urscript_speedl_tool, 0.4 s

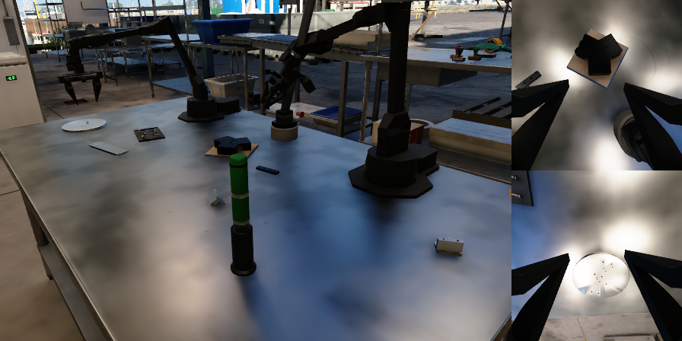R -655 301 1402, 1 100 2, -81 2 -59, 66. L 26 280 1195, -54 83 -9, -15 0 99, 66. Camera 438, -1 40 92, 100 3 0

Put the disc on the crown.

speedl(in_tool([-0.203, -0.006, 0.059, 0.00, 0.02, 0.66]), a=5) # right
rq_move(0) # right
speedl(in_tool([0.000, 0.000, 0.000, 0.00, 0.00, 0.00]), a=5) # left
rq_move(0) # left
